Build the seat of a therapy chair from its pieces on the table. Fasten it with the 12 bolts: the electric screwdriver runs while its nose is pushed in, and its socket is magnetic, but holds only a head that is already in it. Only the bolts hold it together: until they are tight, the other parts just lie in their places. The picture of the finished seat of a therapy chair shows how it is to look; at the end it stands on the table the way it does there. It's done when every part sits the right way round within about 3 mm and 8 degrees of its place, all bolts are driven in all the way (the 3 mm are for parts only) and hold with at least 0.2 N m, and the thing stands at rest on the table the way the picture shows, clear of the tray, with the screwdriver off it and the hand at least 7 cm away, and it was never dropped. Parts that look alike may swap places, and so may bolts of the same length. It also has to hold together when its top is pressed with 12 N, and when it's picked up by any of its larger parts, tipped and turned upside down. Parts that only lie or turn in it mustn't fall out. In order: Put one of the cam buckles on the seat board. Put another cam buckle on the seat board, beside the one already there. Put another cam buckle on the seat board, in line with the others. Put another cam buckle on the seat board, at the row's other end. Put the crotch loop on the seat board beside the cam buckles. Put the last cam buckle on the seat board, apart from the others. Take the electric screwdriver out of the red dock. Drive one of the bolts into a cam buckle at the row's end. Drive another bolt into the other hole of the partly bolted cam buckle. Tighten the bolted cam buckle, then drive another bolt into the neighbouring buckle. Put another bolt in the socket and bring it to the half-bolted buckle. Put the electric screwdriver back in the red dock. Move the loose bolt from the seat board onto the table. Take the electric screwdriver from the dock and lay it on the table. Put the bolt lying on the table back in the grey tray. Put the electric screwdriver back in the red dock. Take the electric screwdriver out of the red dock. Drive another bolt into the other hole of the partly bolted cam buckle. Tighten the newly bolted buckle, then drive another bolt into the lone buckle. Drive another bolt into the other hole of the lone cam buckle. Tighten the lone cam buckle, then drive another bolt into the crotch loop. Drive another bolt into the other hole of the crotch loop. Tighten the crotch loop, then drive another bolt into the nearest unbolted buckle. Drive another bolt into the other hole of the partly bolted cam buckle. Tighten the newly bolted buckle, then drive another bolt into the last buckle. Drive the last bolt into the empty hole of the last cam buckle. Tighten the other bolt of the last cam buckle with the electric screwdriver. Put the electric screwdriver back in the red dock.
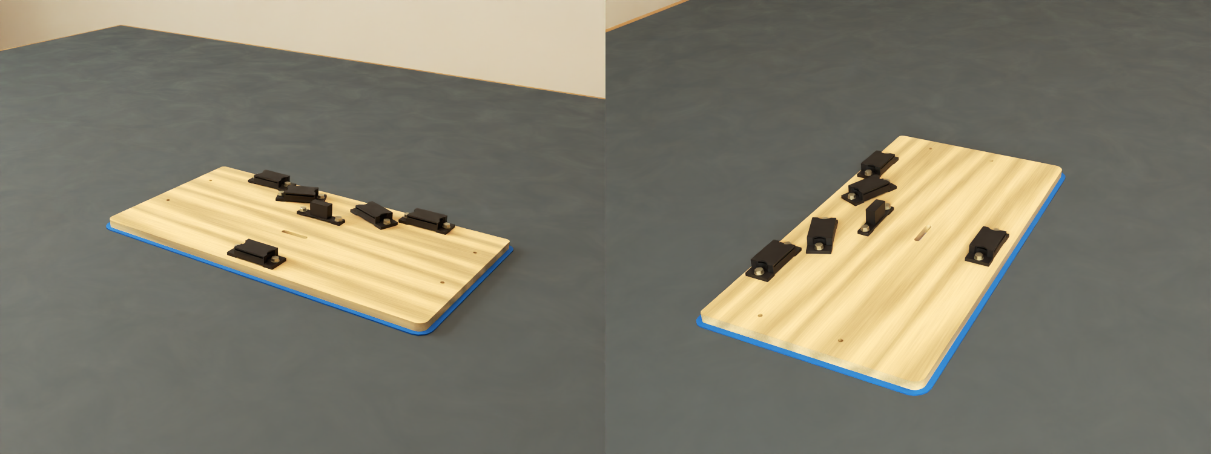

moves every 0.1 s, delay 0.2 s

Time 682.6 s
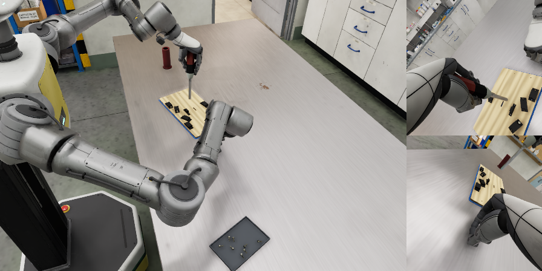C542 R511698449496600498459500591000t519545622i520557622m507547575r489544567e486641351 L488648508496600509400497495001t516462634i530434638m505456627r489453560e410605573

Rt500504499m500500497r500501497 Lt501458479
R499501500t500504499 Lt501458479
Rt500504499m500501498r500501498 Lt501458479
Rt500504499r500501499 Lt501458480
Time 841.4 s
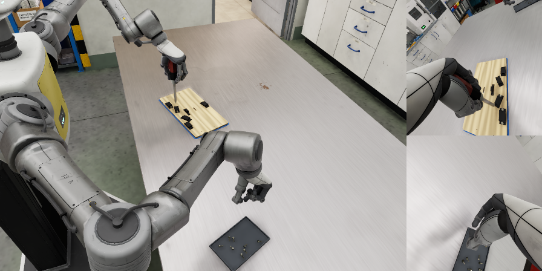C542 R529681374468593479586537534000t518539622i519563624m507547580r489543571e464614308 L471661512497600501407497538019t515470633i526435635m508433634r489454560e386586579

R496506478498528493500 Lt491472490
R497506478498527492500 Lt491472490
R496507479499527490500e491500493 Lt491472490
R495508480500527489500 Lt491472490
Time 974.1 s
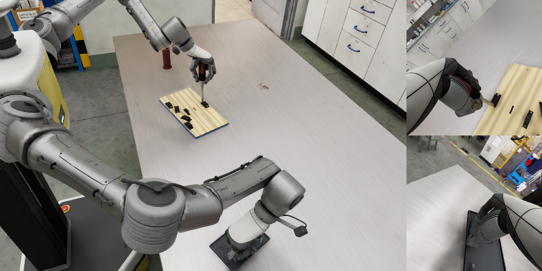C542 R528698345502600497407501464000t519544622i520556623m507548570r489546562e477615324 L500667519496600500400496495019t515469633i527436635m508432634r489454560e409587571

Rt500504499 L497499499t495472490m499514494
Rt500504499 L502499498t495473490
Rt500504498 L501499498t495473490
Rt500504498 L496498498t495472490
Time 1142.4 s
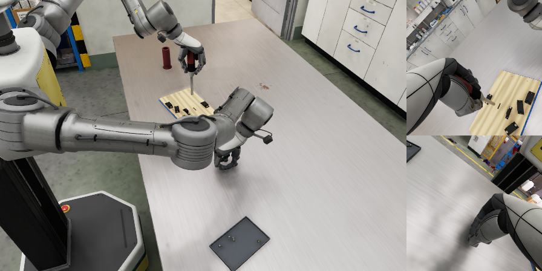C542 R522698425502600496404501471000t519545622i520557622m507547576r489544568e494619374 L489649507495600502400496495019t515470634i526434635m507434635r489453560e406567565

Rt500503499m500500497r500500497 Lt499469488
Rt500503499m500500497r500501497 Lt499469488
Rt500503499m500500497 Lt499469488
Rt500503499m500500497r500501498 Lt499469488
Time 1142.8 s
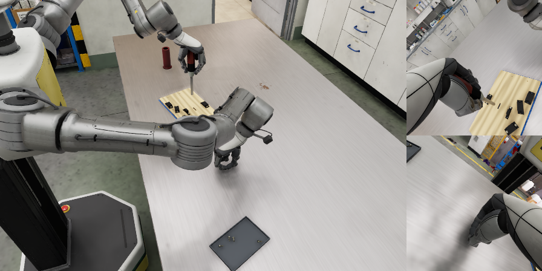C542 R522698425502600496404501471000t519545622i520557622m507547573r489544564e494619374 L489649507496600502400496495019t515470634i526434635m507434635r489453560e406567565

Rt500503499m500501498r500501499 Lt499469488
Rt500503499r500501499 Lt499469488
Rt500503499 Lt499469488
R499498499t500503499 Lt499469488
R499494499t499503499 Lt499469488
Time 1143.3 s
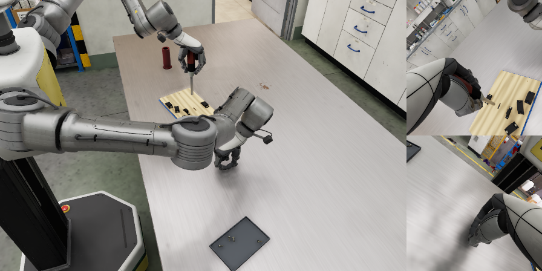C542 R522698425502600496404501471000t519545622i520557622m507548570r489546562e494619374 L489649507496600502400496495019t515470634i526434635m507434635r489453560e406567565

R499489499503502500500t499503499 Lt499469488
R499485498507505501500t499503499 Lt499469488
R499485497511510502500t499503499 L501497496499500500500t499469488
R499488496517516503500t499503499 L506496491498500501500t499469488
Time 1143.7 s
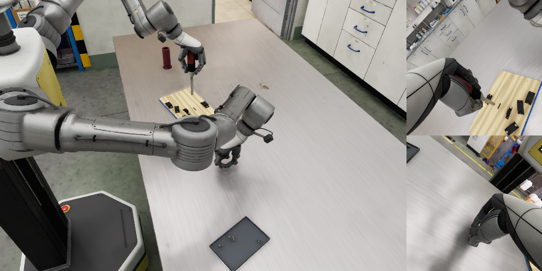C542 R522695425501600501403501474000t519545622i520557622m507548570r489546562e494617370 L489649507496600502400496495019t515470634i526434635m507434635r489453560e406567565

R499491496521519503500t499503499i500497499e493502459 L515494484495500502500t499469488
R498494496523519502500t499503499 L524491475492500503500t499469488
R498496496523519500500t499503499 L529490469490501504500t499469488
R497499496524520499500t499504499 L530491466488501504500t499469488
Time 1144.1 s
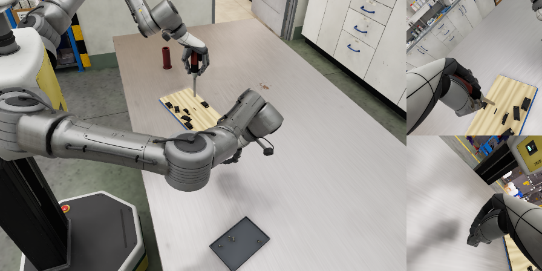C542 R522690425502596528400502501000t519545622i520557623m507548570r489546562e490617352 L495647500492600494400492496019t515470634i526434635m507434635r489453560e412566561

R496502497524520497500t499504499i500496499e478513451 L529493464487500504500t499469488e529504477
R496504497523520495500t499504498 L528495462487500504500t499469488
R496505498521519494500t499504498i501495498 L528499462487500504500t499469488
R496508499518516494500t499504498i501496498 L529504464487500504500t499469488
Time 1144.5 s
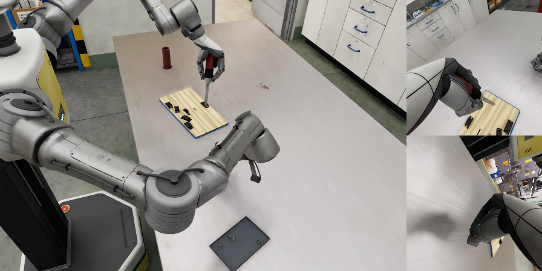C542 R521691425519581555405501531000t519545622i520557623m507548570r489546562e481622331 L508644484485596476401484499019t515469634i526434635m507434635r489453560e424567551

R496509499513511495500t499505498 L530508466487500504500t499469488e531523476
R497510500507506497500t499505498 L530511467487500504500t499469488
R498509501t499505498 L528513467488500504500t499469488
R499506501t499505498 L526516469489499503500t499469488
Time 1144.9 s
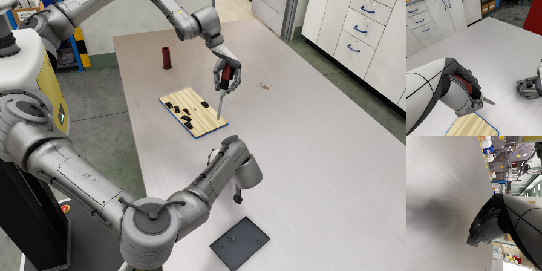C542 R521694425534568565412500547000t519545622i520556623m507548570r489546562e474628321 L522647467477588458403477504019t515469634i526434635m507434635r489453560e438577541

R499503501t499504498 L519516474492499502500t499469488
Rt499504498 L510516481495500501500t499469488
R498499500t499504498 L503513487497500500500t499469488
Rt499505498 L499508493t499469488e505507493
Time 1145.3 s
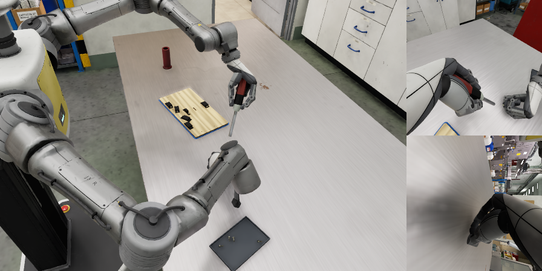C542 R521696425534568565412500547000t519545622i520556623m507548570r489546562e474629321 L531654454473581448404472507019t515469634i526434635m507434635r489453560e447589533

Rt499505498 L497504498t499469488
Rt499505498 Lt499469488
Rt499505498 L498500501t499469488
Rt499504498 Lt499469488
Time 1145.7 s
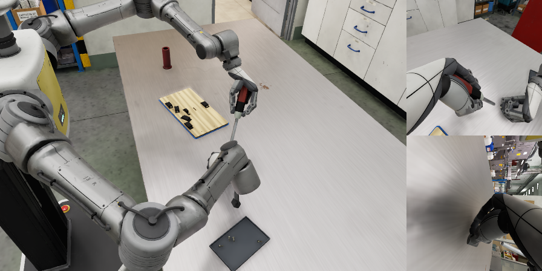C542 R521696424534568565412500547000t519545622i520556623m507548570r489546562e473629321 L531657452473580447404473507019t515469634i526434635m507434635r489453560e448590531

Rt499504498 Lt499469488
Rt499505498 Lt499469488
Rt499505498 Lt499469488
Rt499505498 Lt499469488
Rt499504498 Lt499469488
Rt499504498 Lt499469488
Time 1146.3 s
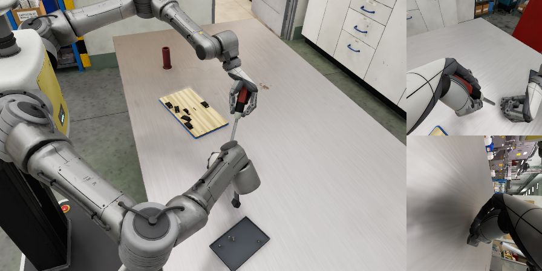C542 R521696425534568565412500547000t519545622i520556623m507548570r489546562e473629321 L531657452473580447404473507019t515469634i526434635m507434635r489453560e448590531

Rt499505498 Lt499469488
Rt499505498 Lt499469488
Rt499505498 Lt499469488
Rt499505498 Lt499469488
Rt499505498 Lt499469488
Rt499504498 Lt499469488
Rt499504498 Lt499469488
Rt499505498 Lt499469488
Rt498505498 Lt499469488
Rt498505498 Lt500469488
Rt498505498 Lt500469488
Rt498505498 Lt500469488
Rt498505498 Lt500469488
Rt498504498 Lt500469488
Rt498504498 Lt500469488
Rt498505498 Lt500469488
Rt498505498 Lt500469488
Rt498505498 Lt500469488
Rt498505498 Lt500469488
Rt498505498 Lt500469488
Rt498505498 Lt500469488
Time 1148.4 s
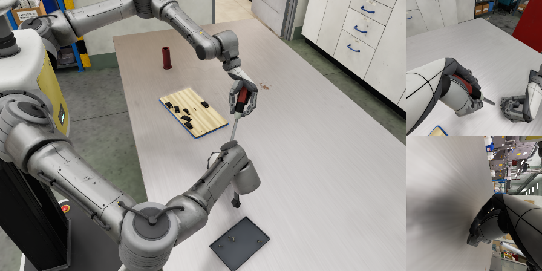C542 R521696425534568565412500547000t519545622i520556623m507548570r489546562e473629321 L531657452473580447404473507019t515469634i526434635m507434635r489453560e448590531

Rt498505498 Lt500469488
Rt498504498 Lt500469488
Rt498504498 Lt500469488
Rt498505498 Lt500469488
Rt498505498 L497501498t500469488
Rt498505498 L496506495t500469488
Rt498505498 L495512491t500469488
Rt498505498 L494515489t500469488
Rt498505498 L495514490t500469488
Rt498504498 L496509493t500469488
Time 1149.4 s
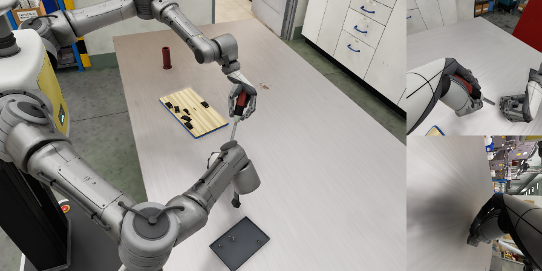C542 R521696425534568565412500547000t519545622i520556623m507548570r489546562e473629321 L529661449473580447404473507019t515469634i526434635m507434635r489453560e449592530

Rt498504498 L497503497t500469488
Rt498505498 Lt500469488
Rt498505498 Lt500469488
Rt498505498 Lt500469488
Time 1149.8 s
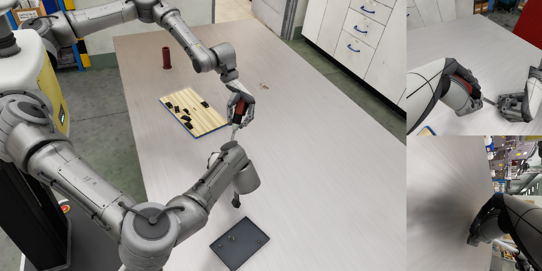C542 R521696425534568565412500547000t519545622i520556623m507548570r489546562e473629321 L529665447473580447404473507019t515469634i526434635m507434635r489453560e450593529

Rt498505498 Lt500469488
Rt498505498 Lt500469488
Rt498505498 Lt500469488
Rt498504498 Lt500469488
Rt498504498 Lt500469488
Rt498505498 Lt500469488
Rt498505498 Lt500469488
Rt498505498 Lt500469488
Rt498505498 Lt500469488
Rt498505498 Lt500469488
Rt498505498 Lt500469488
Rt498504498 Lt500469488
Rt498504498 Lt500469488
Rt498505498 Lt500469488
Rt498505498 Lt500469488
Rt498505498 Lt500469488
Rt498505498 Lt500469488
Rt498505498 Lt500469488
Rt498505498 Lt500469488
Rt498504498 L498502498t500469488
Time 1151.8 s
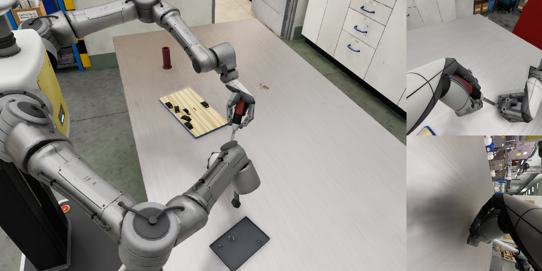C542 R521696425534568565412500547000t519545622i520556623m507548570r489546562e473629321 L529665447473580447404473507019t515469634i526434635m507434635r489453560e450593529

Rt498504498 L496507494t500469488e504504493
Rt498505498 L495509493t500469488
Rt498505498 L496508494t500469488
Rt498505498 L497506496t500469488
Rt498505498 L497504497t500469488
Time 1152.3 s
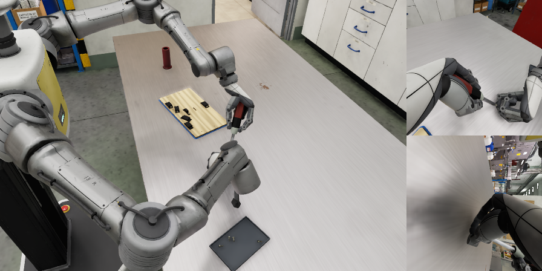C542 R521696424534568565412500547000t519545622i520556623m507548570r489546562e473629321 L528669444473580447404473507019t515469634i526434635m507434635r489453560e451594527

Rt498505498 L497503497t500469488
Rt498505498 L497503497t500469488
Rt498504498 L497502497t500469488
Rt498504498 L497502498t500469488
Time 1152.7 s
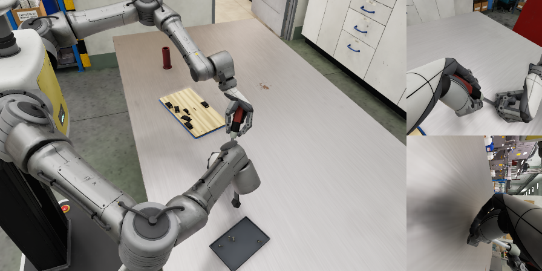C542 R521696425534568565412500547000t519545622i520556623m507548570r489546562e473629321 L527671442473580447404473507019t515469634i526434635m507434635r489453560e451595526

Rt498505498 L497502498t500469488
R499498501t498505498 L497502498t500469488
Rt498505498 L497502498t500469488
Rt498505497 L496502498t500469488
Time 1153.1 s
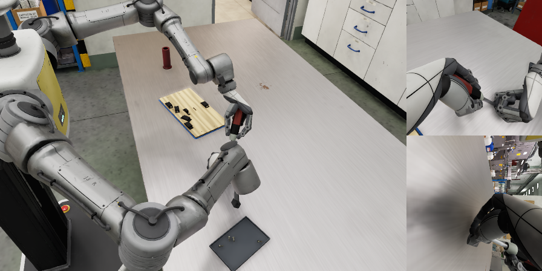C542 R521696424534568565412500547000t519545623i520556623m507548570r489546562e473629321 L527673441473580447404473507019t515469634i526434635m507434635r489453560e451596525

Rt498505497 L496503498t500469488
Rt498505498 L497503498t500469488
Rt498505498 Lt500469488
Rt498505498i500497499 Lt500469489
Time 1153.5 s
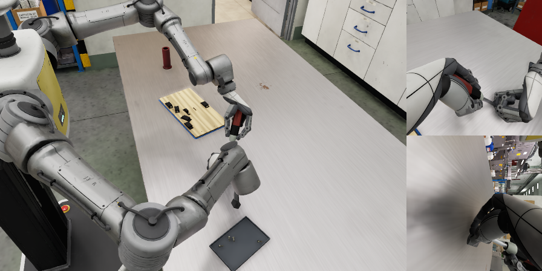C542 R521697424534568565412500547000t519545622i520556623m507548570r489546562e473629321 L527673441474580447404473507019t515469634i526434635m507434635r489453560e452596525

Rt498505498 L497500500t500469489
Rt500505498i500496498 L497499501t500469488
Ri501496498 L498499501t500469488
Rt500504499 L498498501t500469488
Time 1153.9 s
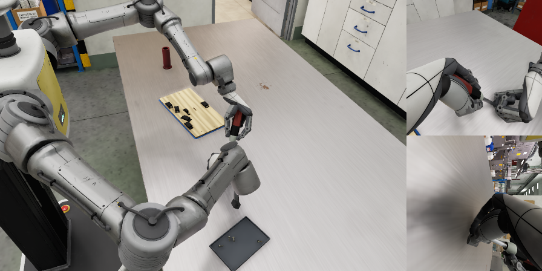C542 R521697424534568565412500547000t519546622i520556623m507548570r489546562e473629321 L527673441473580447404473507019t515469634i526434635m507434635r489453560e451596525

Rt500504499 L498497502t500469488
Rt500504499 L499496502t500469488
L500494503t500469488
Ri501495498 L500491505t500469488e500498500
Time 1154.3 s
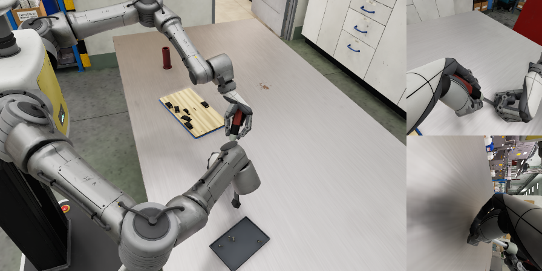C542 R521696425534568565412500547000t519547622i520556623m507548570r489546562e473629321 L527673441473580447404473507019t515469634i526434635m507434635r489453560e451596526

L502486510t500469488
Rt500504498 L503480513t500469488
Rt500503499i500497499m500500501r500500501 L504476516t500469488
Rm500499502r500499502 L505474518t500469488
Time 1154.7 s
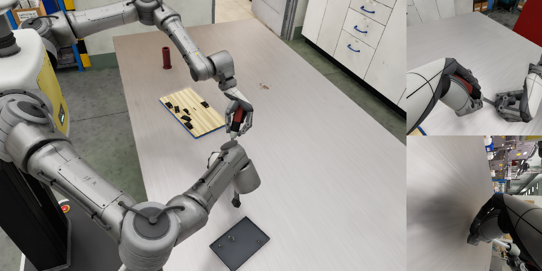C542 R521696425534568565412500547000t519547622i520556624m507548570r489546562e473629321 L528669444473580447404473507019t515469634i526434635m507434635r489453560e450594528

Ri500497498m500499503r500499503 L504477516t500469488
Rt500502499i500497498m500499503 L503482512t500469488
Rm500500504r500500503 L502488507t500469488
Rt500503499i500496498 Lt500469488e501499497
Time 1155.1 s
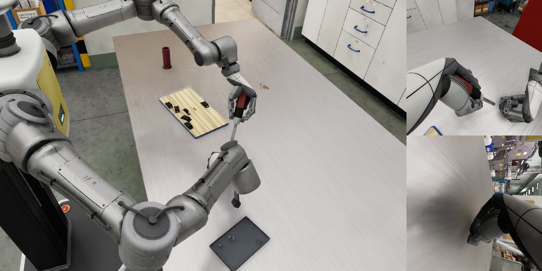C542 R521696425534568565412500547000t519547622i520556624m507547572r489545564e473629321 L530659451474580447404473507019t515469634i526434635m507434635r489453560e448591531

Rt500504499i501495498m500500501r500500501 Lt500469488
Rm500500499r500500499 Lt500469488
Rt500503499i501496498 Lt500469488
Rt500502499i500497499m499500500 Lt500469488
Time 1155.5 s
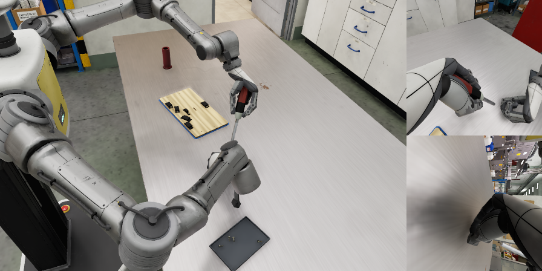C542 R521696424534568565412500547000t519547622i520556624m507547575r489545567e473629321 L531657452473580447404473507019t515469634i526434635m507434635r489453560e448590531

Rm500500502r500499501 Lt500469488
Rr500499502 Lt500469488
Rt500502499m500500502 L498498501t500469488
Rm500500502r500500502 Lt500469488
Lt500469488
Lt500469488
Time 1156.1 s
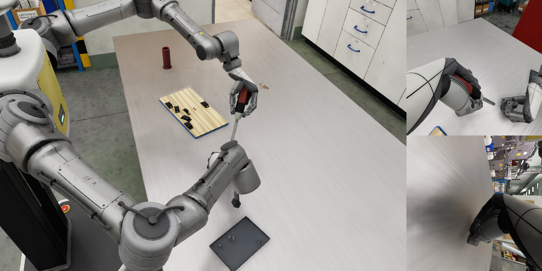C542 R521696425534568565412500547000t519546622i520556624m507547576r489544568e473629321 L531657452473580447404473507019t515469634i526434635m507434635r489453560e448590531

Lt500469488
Lt500469488
Lt500469488
Lt500469488
Lt500469488
Lt500469488
Lt500469488
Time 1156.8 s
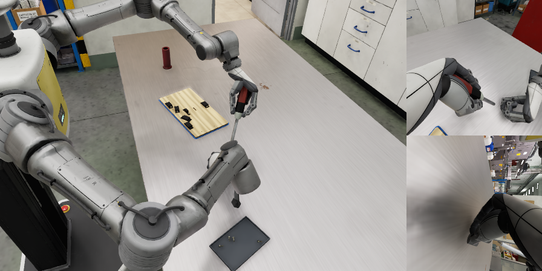C542 R521696425534568565412500547000t519546622i520556624m507547577r489544568e473629321 L531657452473580447404473507019t515469634i526434635m507434635r489453560e448590531

Lt500469488
Lt500469488
Lt500469488
Lt500469488
Lt500469488
Lt500469488
Lt500469488
Lt500469488
Lt501469488
Lt501469488
Lt501469488
Lt501469488
Lt501469488
Lt501469488
Lt501469488
Lt501469488
Lt501469488
Lt501469488
Lt501469488
Lt501469488
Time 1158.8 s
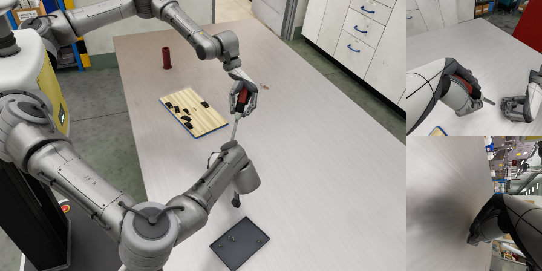C542 R521696425534568565412500547000t519546622i520556624m507547577r489544568e473629321 L531657452473580447404473507019t515469634i526434635m507434635r489453560e448590531

Lt501469488
Lt501469488
Lt501469488
Lt501469488
Lt501469488
Lt501469488
Lt501469488
Lt501469488
Lt501469488
Lt501469488
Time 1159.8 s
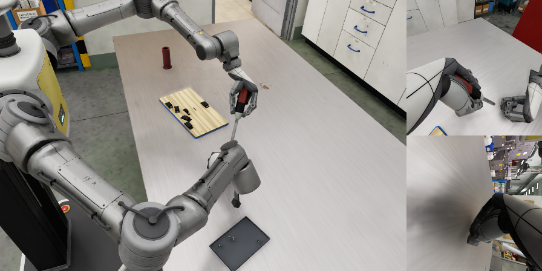C542 R521696425534568565412500547000t519546622i520556624m507547577r489544568e473629321 L531657452473580447404473507019t515469634i526434635m507434635r489453560e448590531

Lt501469488
Lt501469488
Lt501469488
Lt501469488
Lt501469488
Lt501469488
L497498502t501469488
R498495500499500501500 L492495507502501499500t501469488
R499490498496500502500e505489504 L484491515504503498500t501469488
R500485495489500505500t500499500i500500499m500500501r500500501 L475485524507506496500t501469488
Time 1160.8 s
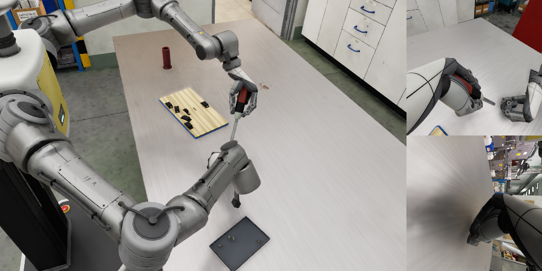C542 R521696424534568565412499547000t519546622i520556624m507547577r489544568e474629321 L530657453473581448404473507019t515469634i526434635m507434635r489453560e447589532

R500483492483501509500t499495500i499504500m500500502r500500502 L469482531510507495500t501469488
R501484490479504512500t499493500i499507500m500500502r500500503 L465484534511508495500t501469488
R502486489478508513500m499500502 L465485535512509494500t501469488e474478524
R502488490480513514500 L465490536512509494500t501469488m499512494
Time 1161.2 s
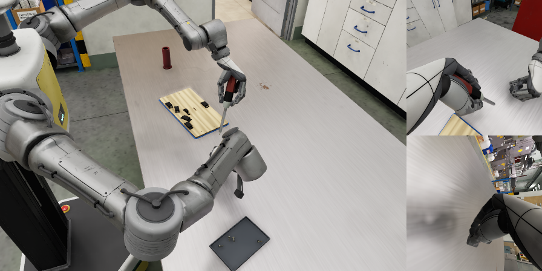C542 R521690420526584547413499549000t518542622i519559624m507547579r489544570e478618325 L518651466475589461403479513019t515469634i526434635m507434635r489453560e437579543

R501489490482517514500m500500501e509479513 L465493537511509494500t501469488
R500490490483520513500 L465497540511509494500t501469488
R500490490485522513500 L464501542511509493500t501469488m499512495
R501492488488524513500 L462506541511509492500t501469488e464499527
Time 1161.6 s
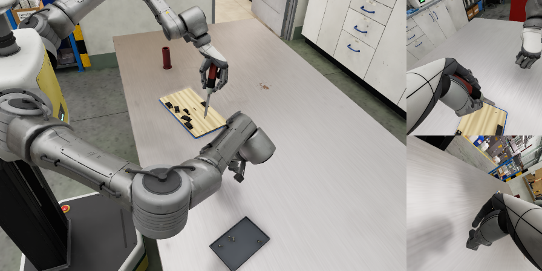C542 R522686414514598517428499569000t518539622i519563624m507547580r489544571e481609329 L503649483481596481404486523019t515469634i526434635m507434635r489453560e423572555

R501492487491525511500 L462510538510509493500t501469488
R500492484494526509500e493487490 L463512534509508493500t501469488i497515494
R499492483496528506500 L465514530508507494500t501469488
R499493482498529503500 L473516523506505496500t501469488
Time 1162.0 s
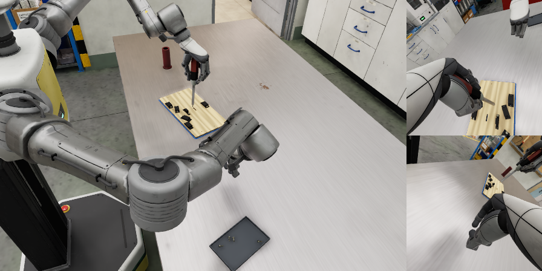C542 R522683407499600500459500591000t518539622i519563624m507547580r489544572e479603327 L488653500492600497406494533019t515469634i526434635m506434635r489453560e406573568

R499494482500529501500 L483516514504503497500t501469488
R498495481501530500500 L492513506502502499500t501469488
R498496480500530500500e479482480 L497508502t501469488
R497496479500530500500 Lt500469488
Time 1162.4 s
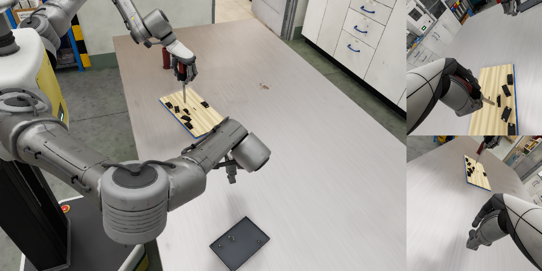C542 R521681399496600499502501600000t518539622i519563624m507547580r489544572e471596316 L480660508498600504408496538019t515469634i526434635m506434635r489453560e398579574

R497496480500529499500 Lt500469488
R496497480500529499500 Lt500469488
R496498481500530499500 L499499500t500469488
R495499481501530499500 Lt500469488
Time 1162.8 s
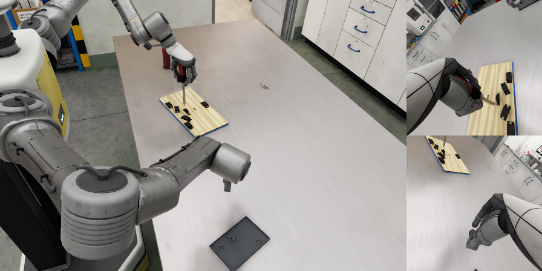C542 R521680390495600501546501589000t518539622i519563624m507547580r489544572e461590308 L480661508497600504408496538019t515469634i526434635m506434635r489453560e398579574

R494500481501530499500 Lt500469488
R495501481500530500500 Lt500469488
R495501481500530500500 Lt500469488
R496502480500530499500 Lt500469488
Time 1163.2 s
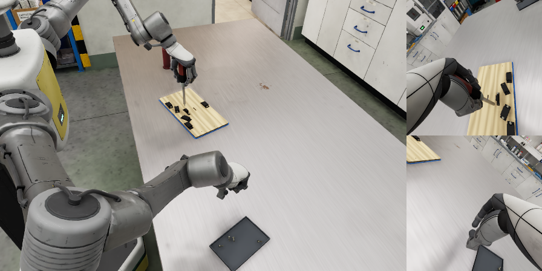C542 R518680382496600503580501560000t518539622i519563624m507547580r489544572e452593300 L480661508497600504408496538019t515469634i526434635m506434635r489453560e398580574

R496502480500530499500 Lt500469488
R495503481500530500500 Lt500469488
R494504481499530500500 Lt500469488
R494504481499530500500e505503502 Lt500469488
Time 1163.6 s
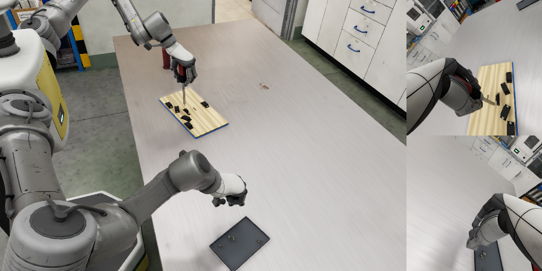C542 R517681374498600505598501518000t518539622i519563624m507547580r489544572e448596297 L480661508497600504408496538019t515469634i526434635m506434635r489453560e398580574

R492506481499530500500 Lt500469488
R492507481499530500500 Lt500469488
R492508482499530501500 Lt500469488
R492507482499530501500 Lt500469488
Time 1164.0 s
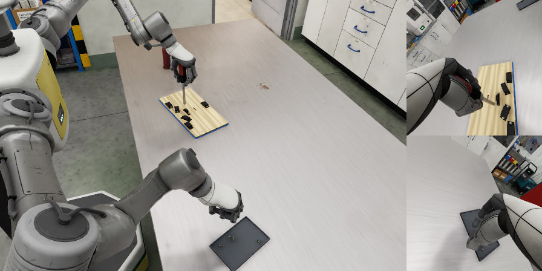C542 R514684366501600505596501473000t518539622i519563624m507547580r489544572e450597298 L480661508497600504408496538019t515469634i526434635m506434635r489453560e398579574

R491508482499530501500 Lt500469488
R490510481499530501500 Lt500469488
R490511481499529501500e513507508 Lt500469488m500512495
R490511483499529501500 Lt500469488
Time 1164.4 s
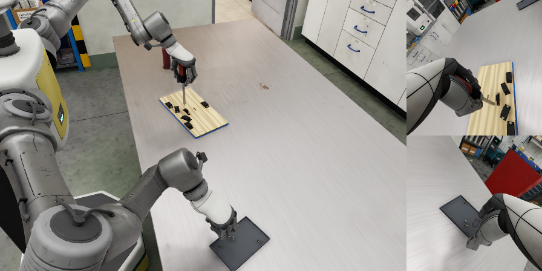C542 R511687358503600505575501434000t518539622i519563624m507547580r489544572e453601299 L480661508497600504408496538019t515469634i526434635m506434635r489453560e398579574

R491509485499527501500 Lt500469488
R492508490499519501500 Lt500469488
R495504493498512501500 Lt500469488
Lt500469488
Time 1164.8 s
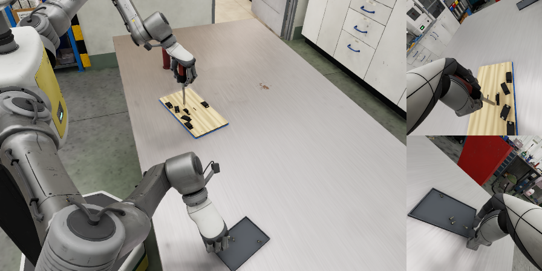C542 R508691352504600504546502411000t518539622i519563624m507547580r489544572e456603301 L480661508497600504408496538019t515469634i526434635m507434635r489453560e399579574

Lt500469488
R498499500500500500500 Lt500469488
Lt500469488
Lt500469488
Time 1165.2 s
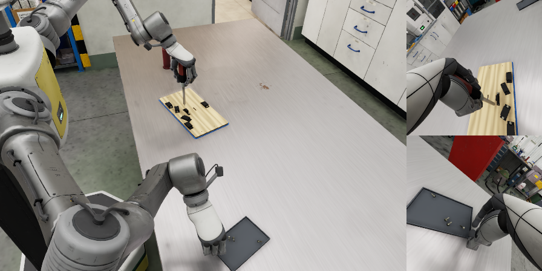C542 R507692351504600503541501409000t518539622i519563624m507547580r489544572e457604302 L480661508497600504408496538019t515469634i526434635m507434635r489453560e399579574

Lt500469488
Lt500469488
Lt500469488
Lt500469488
Lt500469488
Lt500469488
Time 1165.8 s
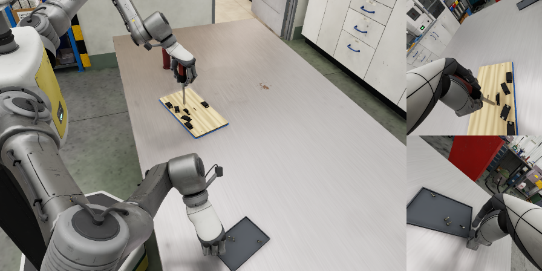C542 R507692351504600503541501409000t518539622i519563624m507547580r489544572e457604302 L480661508497600504408496538019t515469634i526434635m507434635r489453560e399579574

Lt500469488
Lt499469488
Lt499469488
Lt499469488
Lt499469488
Lt499469488
Lt499469488
Lt499469488
Lt499469488
Lt499469488
Lt499469488
